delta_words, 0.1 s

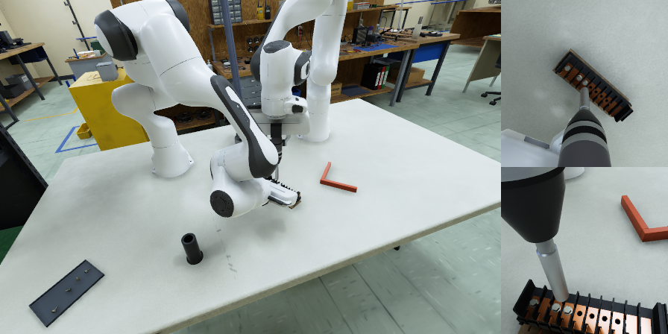R 44 513 599, 50 45 74, 81 5 -58, 10. L 58 381 655, 0 100 -1, 99 0 -12, 35. Camera 1360, -4 59 81, 100 7 0

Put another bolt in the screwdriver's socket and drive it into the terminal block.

R left 46 up 10 near 24 tipnear 4 cw 2 tipleft 8 L up 17 near 2 ccw 1 close 35
